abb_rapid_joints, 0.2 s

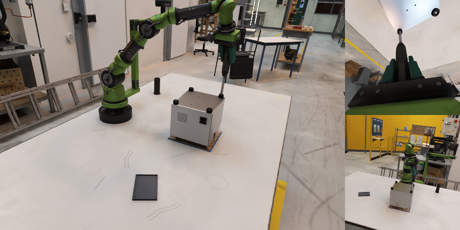R joints -4 35 10 42 -128 -115 157, 508 146 353, 9 35 -93, -97 26 0, 33. Camera 752 -830 563, -40 80 -45, 88 47 5
MoveAbsJ [-4.0,34.6,9.6,42.0,-128.1,-115.5,156.8], vmax, fine, tool0;
g_MoveTo 33.4;

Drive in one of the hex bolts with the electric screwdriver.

MoveAbsJ [-4.1,34.7,9.4,42.4,-128.4,-115.1,156.5], vmax, fine, tool0;
g_MoveTo 0.5;
